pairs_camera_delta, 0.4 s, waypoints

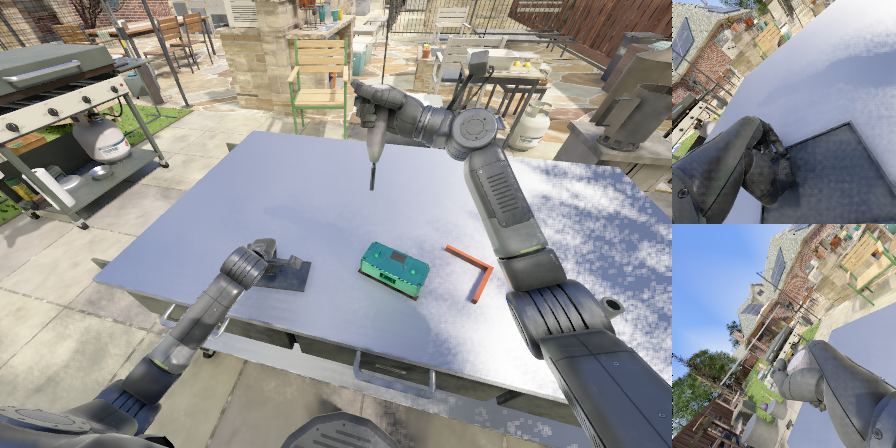R 19 -224 447, -99 5 -16, -15 -72 68, 0, tips 37 65 101, 19 34 73, 6 33 73, -9 28 69, -21 27 69. L -182 117 729, 0 58 81, 9 81 -58, 1, tips 17 -35 106, 18 -59 107, 6 -44 74, -10 -41 66, -22 -39 60. Base. Head 14 41. Camera 597, -1 -71 -71

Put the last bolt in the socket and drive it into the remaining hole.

R: position x=+0 y=-1 z=-1 rotation rx=-0.3 ry=+0.2 rz=-0.3 thumb thumb_x=-3 thumb_y=+8 thumb_z=-5 index index_x=+3 index_y=+10 index_z=-20 middle middle_x=+0 middle_y=+10 middle_z=-16 ring ring_x=-3 ring_y=+15 ring_z=-15 little little_x=-1 little_y=+11 little_z=-22 | L: position x=+0 y=+2 z=+1 rotation rx=-0.2 ry=+0.0 rz=+0.0 grip=-1 thumb thumb_x=+0 thumb_y=-5 thumb_z=+0 index index_x=+0 index_y=+7 index_z=+0 middle middle_x=+0 middle_y=+0 middle_z=+0 ring ring_x=+0 ring_y=+0 ring_z=+0 little little_x=+0 little_y=+0 little_z=+0 | base forward=+0 left=+0 turn_left=+0.0 | head pan=-0.2 tilt=+0.0
